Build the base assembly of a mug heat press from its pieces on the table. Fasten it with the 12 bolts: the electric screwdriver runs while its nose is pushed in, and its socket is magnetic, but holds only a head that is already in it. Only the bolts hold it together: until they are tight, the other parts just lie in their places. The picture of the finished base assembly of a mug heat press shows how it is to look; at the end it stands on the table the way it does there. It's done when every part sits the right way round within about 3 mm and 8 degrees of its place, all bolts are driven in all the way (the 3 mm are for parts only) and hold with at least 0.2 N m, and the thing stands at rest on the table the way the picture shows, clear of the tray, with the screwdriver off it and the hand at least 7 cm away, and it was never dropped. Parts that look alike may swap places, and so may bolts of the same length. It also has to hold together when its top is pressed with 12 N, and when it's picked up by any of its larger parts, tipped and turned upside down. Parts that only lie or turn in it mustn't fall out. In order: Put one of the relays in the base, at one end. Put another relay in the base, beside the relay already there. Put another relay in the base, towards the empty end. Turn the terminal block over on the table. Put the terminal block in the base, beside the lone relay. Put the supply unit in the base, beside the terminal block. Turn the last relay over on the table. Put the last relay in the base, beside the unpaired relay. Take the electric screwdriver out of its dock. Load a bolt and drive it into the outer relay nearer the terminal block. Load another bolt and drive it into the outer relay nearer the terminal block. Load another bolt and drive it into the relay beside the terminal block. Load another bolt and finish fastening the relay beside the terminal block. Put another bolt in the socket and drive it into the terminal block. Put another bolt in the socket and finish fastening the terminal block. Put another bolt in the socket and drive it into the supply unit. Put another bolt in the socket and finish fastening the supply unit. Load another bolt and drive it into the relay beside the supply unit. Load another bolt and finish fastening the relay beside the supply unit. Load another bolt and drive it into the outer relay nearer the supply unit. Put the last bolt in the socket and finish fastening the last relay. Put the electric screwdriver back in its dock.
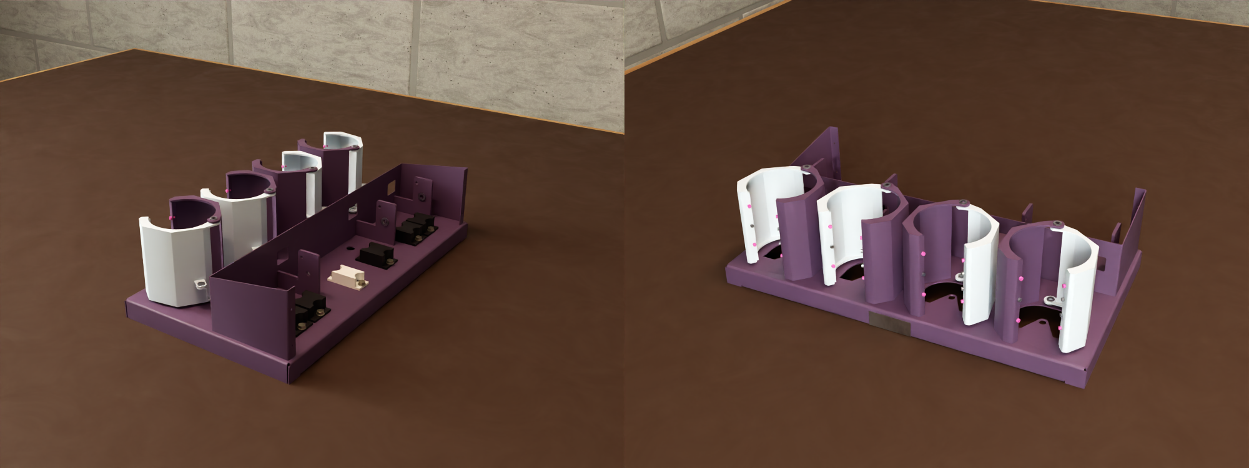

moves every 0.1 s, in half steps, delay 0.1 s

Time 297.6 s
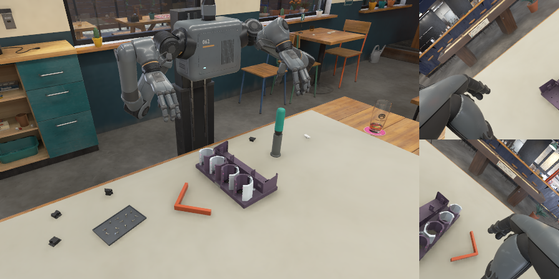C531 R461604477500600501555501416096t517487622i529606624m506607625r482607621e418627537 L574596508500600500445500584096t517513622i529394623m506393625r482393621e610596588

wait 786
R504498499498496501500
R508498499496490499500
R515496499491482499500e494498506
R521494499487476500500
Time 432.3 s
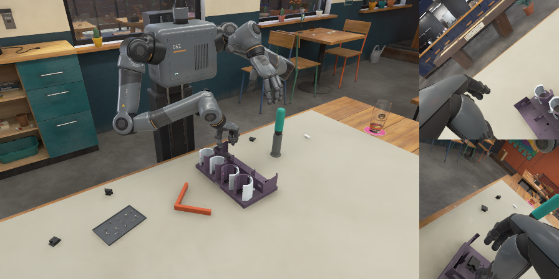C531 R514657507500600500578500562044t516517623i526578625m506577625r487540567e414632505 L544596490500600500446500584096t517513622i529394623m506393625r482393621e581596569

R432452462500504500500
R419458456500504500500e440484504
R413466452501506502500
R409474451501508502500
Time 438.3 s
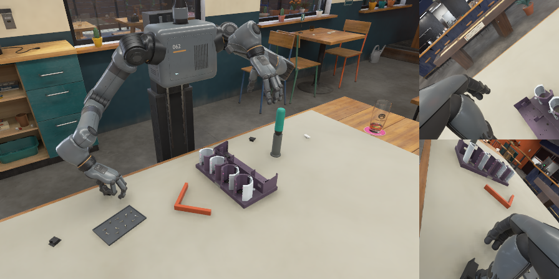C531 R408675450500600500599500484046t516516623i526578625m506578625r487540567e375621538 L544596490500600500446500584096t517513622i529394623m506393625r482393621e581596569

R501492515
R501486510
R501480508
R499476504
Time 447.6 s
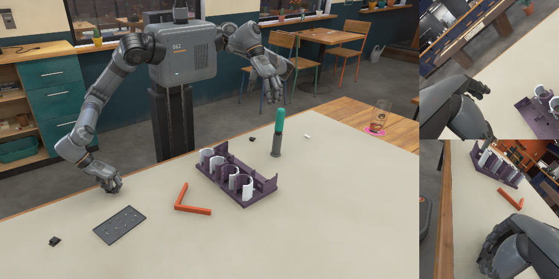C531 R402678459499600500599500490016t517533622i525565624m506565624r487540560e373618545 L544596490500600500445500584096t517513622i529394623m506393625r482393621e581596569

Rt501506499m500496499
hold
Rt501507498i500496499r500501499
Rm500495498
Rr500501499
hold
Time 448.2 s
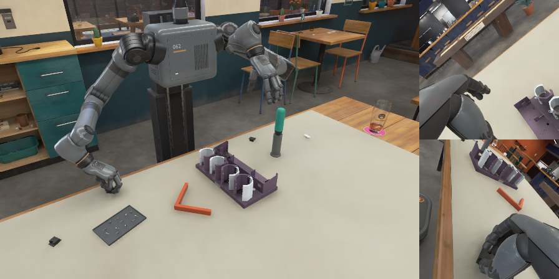C531 R402678459500600500599500490015t517533623i525563624m506564624r486543556e373618545 L544596490500600500445500584096t517513622i529394623m506393625r482393621e581596569

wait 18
Rt502507498
hold
hold
hold
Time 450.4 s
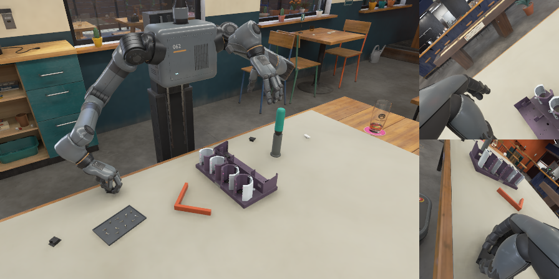C531 R402678459500600500599500490015t517533623i525564624m506564624r486543556e373618545 L544596490500600500446500584096t517513622i529394623m506393625r482393621e581596569

hold
R498504501
hold
R498502501
R498500501
R498498501
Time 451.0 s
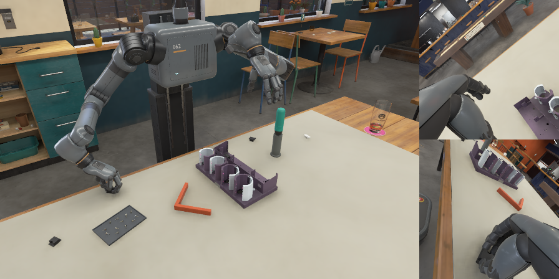C531 R402678459500600500599500490015t518533623i525563624m506564624r486543556e373618546 L544596490500600500446500584096t517513622i529394623m506393625r482393621e581596569

R499492503t500507498
R501484502m500495498
R504472501
R506454500
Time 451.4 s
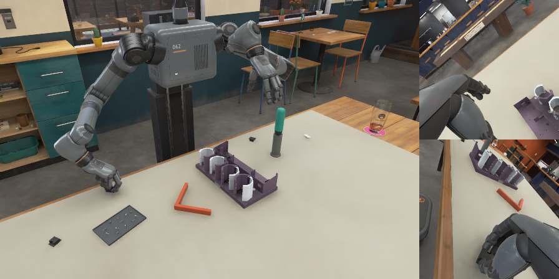C531 R402676460499600500599501490015t517533623i525563624m506564624r486543556e373618546 L544596490500600500446500584096t517513622i529394623m506393625r482393621e581596569

R515440499500498500500
R527432499e496496495
R544430498502498499500
R563438499502496499500
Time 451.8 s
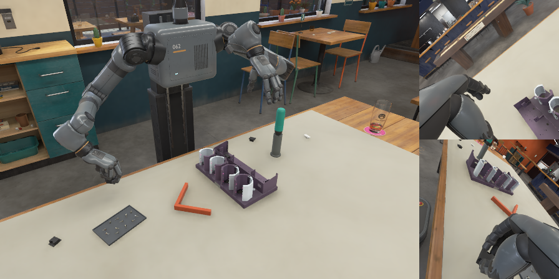C531 R405664460499600500600501490015t517533623i525563624m506564624r486543556e371616546 L544596490500600500446500584096t517513622i529394623m506393625r482393621e581596569

R580450500500496500500
R593462499499494498500t501507498
R602472501499494498500
R605480504500492500500
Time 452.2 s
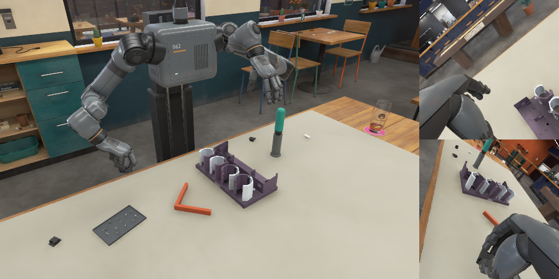C531 R422653459499600500600501494014t517533623i525563624m506564624r486543556e372617541 L544596490500600500446500584096t517513622i529394623m506393625r482393621e581596569

R606484506500490500500
R605486510499490498500m500494498
R603488515499490498500
R602490519500488500500e532520453
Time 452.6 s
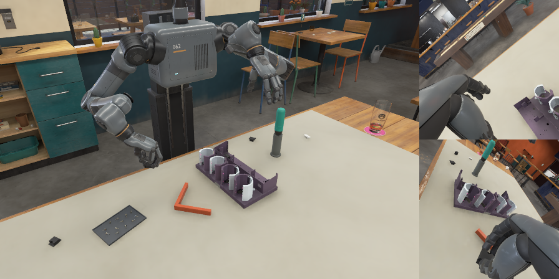C531 R445649461499600500600501501014t517533623i525563624m506564624r486543556e375620530 L544596490500600500445500584096t517513622i529394623m506393625r482393621e581596569

R602492526499486498500
R604492531499486498500
R602492537499484498500
R599494540499484498500
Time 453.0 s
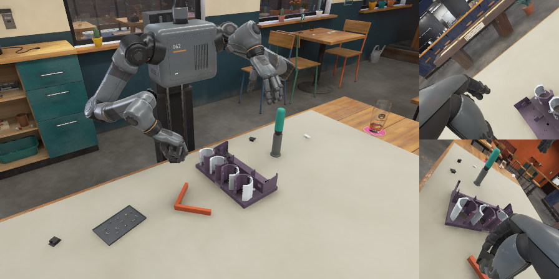C531 R467647466499600500599501510014t517532623i525563624m506564624r486543556e383624519 L544596490500600500446500584096t517513622i529394623m506393625r482393621e581596569

R598496544500482500500e555518458
R596496551500480500500
R594496558501480497500
R589496562501478497500t502507499
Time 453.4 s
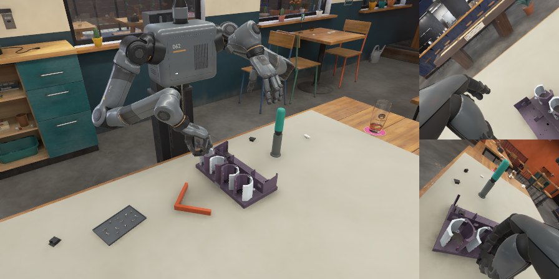C531 R489646476499600500597501524014t517532623i525563624m506564624r486543556e394627509 L544596490500600500446500584096t517513622i529394623m506393625r482393621e581596569

R584500566499476498500
R579508570499476498500e566514481
R575520569500476500500t501508498
R565538564500474500500m500494498
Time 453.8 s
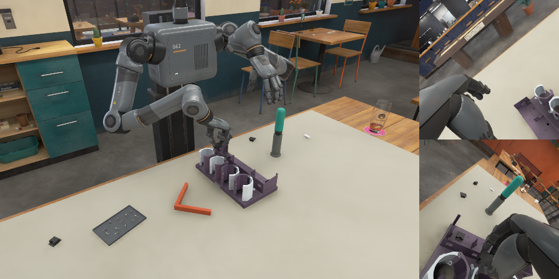C531 R508647490499600500591501541014t518532623i525563624m506563624r486543556e408629502 L544596490500600500445500584096t517513622i529394623m506393625r482393621e581596569

R549554551501474497500t500508498
R534562537501476497500
R519558523501480497500
R508544510499486498500
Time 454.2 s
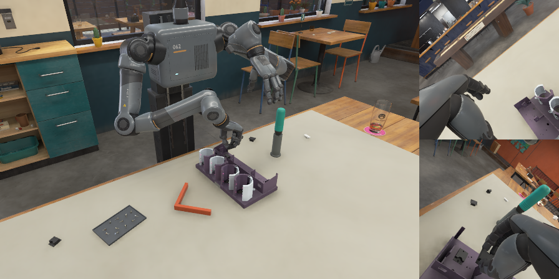C531 R519657501499600500582501557014t518532623i525563624m506563624r486543556e417631501 L544596490500600500445500584096t517513622i529394623m506393625r482393621e581597569

R503526503499492498500
R501510502
hold
hold
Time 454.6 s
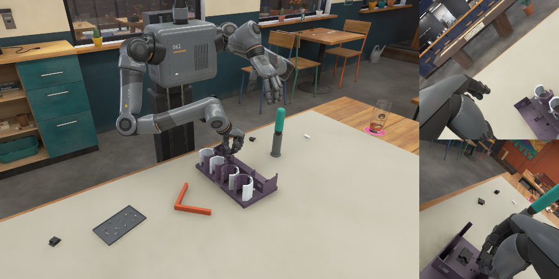C531 R521664503500600500578500563014t518532623i525563624m506563624r486543556e418631501 L544596490500600500446500584096t517513622i529394623m506393625r482393621e581597569

hold
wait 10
Ri500497500
hold
hold
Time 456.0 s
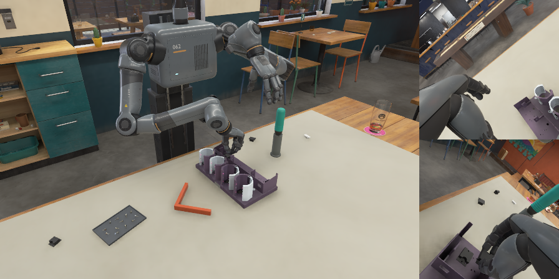C531 R521664503500600500578500563014t518532623i525563624m506563624r486543556e418631501 L544596490500600500446500584096t517513622i529394623m506393625r482393621e581597569

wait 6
Rt500508498
hold
hold
R500502500
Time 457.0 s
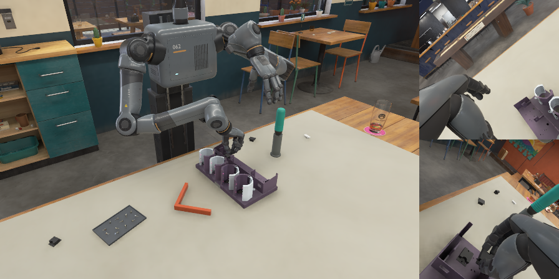C531 R521664503500600500578500563014t517533623i525562625m506563624r486543556e418631501 L544596490500600500446500584096t517513622i529394623m506393625r482393621e581597569

R500510500
R500518500e500504511
R500528500500502500500
R500532500
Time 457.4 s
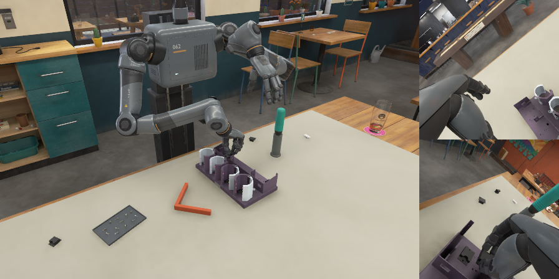C531 R521666503500600500578500563014t517533623i525562625m506563624r486543556e418631502 L544596490500600500446500584096t517513622i529394623m506393625r482393621e581596569

R500528500
R500520500
R500514500
R500506500
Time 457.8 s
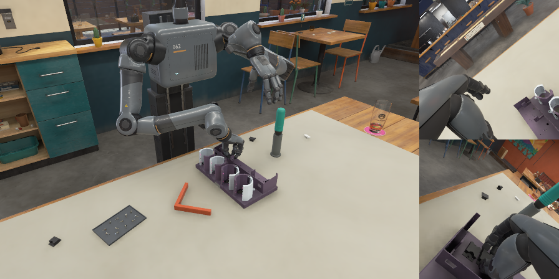C531 R521672503500600500578500562014t517533623i525562625m506563624r486543556e417632504 L544596490500600500446500584096t517513622i529394623m506393625r482393621e581596569

R500504500
hold
R500502500m500493497
R501502502
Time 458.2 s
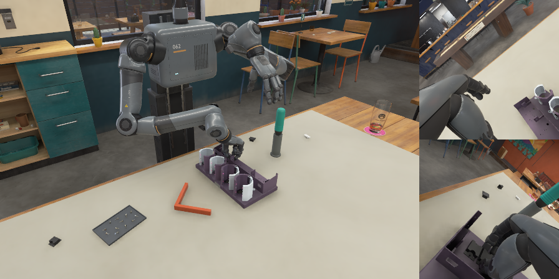C531 R521673503500600500578500562014t517533623i525562625m506563624r486543556e417632504 L544596490500600500446500584096t517513622i529394623m506393625r482393621e581596569

R498502501
hold
R497502499t501508498
R499502498
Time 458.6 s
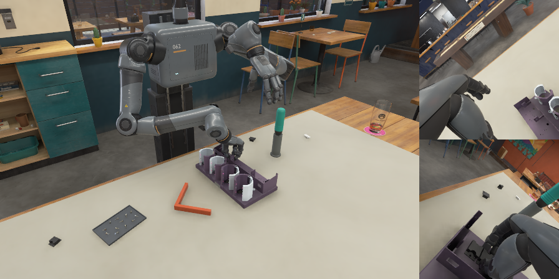C531 R521673503500600500578500562014t517533623i525562625m506563624r486543556e417632504 L544596490500600500446500584096t517513622i529394623m506393625r482393621e581596569

hold
R500502500
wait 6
Rt501507498m500494497
Rt500503499i500499500m500497499
Rt500499500i500501500m500501500
hold
hold
Rt500499500i500501500m500501500
R501502502t500497500i500502500m500502500
Rm500501500
